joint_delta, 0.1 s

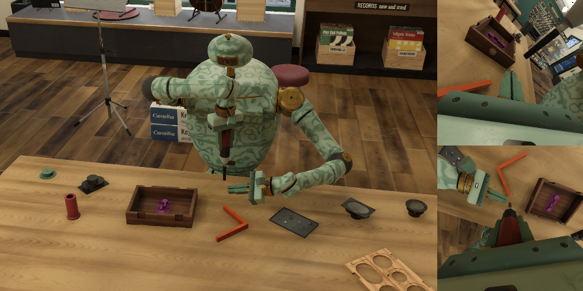R joints 134 4 -88 77 -108 124 -3, 508 32 266, 0 0 -100, 57 -82 0, 31. L joints 61 45 -52 104 -74 64 -54, 505 59 83, -9 -96 -27, -87 -6 48, 2. Torso joints 158. Base. Camera 1918 236 1089, -86 -14 -50, -16 99 1

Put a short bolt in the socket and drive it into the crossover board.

R492494502500496491516490 L482495524491525513407501 B500500500
